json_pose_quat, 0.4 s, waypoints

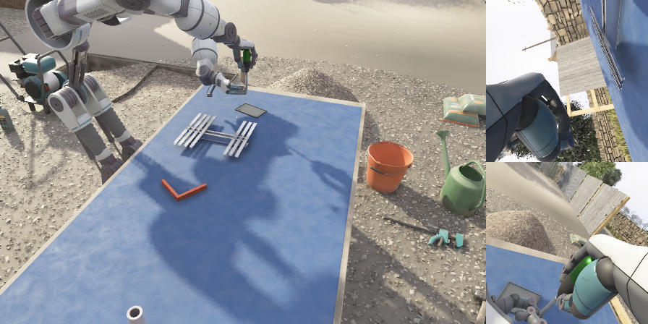R 735 191 293, 11 17 -98, 43 88 20, 21, tips 21 36 153, 33 76 155, 8 77 154. L 743 192 163, 95 26 -17, -30 91 -28, 0, tips 24 -51 133, 28 -65 135, 9 -55 84. Base. Camera 1231 -1426 968, -24 77 -59, 95 31 2
{"right": {"position": [0.735, 0.191, 0.293], "rotation": [0.034, 0.225, 0.969, 0.095], "gripper": 0.021, "thumb": [0.021, 0.036, 0.153], "index": [0.033, 0.076, 0.155], "middle": [0.008, 0.077, 0.154]}, "left": {"position": [0.743, 0.192, 0.163], "rotation": [0.643, -0.210, 0.736, -0.004], "gripper": 0.000, "thumb": [0.024, -0.051, 0.133], "index": [0.028, -0.065, 0.135], "middle": [0.009, -0.055, 0.084]}, "base": [0.000, 0.000, 0.000]}

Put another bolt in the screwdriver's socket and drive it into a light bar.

{"right": {"position": [0.735, 0.190, 0.292], "rotation": [0.045, 0.312, 0.945, 0.090], "gripper": 0.006, "thumb": [0.024, 0.065, 0.143], "index": [0.031, 0.060, 0.149], "middle": [0.009, 0.066, 0.149]}, "left": {"position": [0.743, 0.191, 0.164], "rotation": [0.643, -0.210, 0.737, -0.004], "thumb": [0.025, -0.053, 0.132], "index": [0.028, -0.063, 0.135], "middle": [0.009, -0.055, 0.083]}}
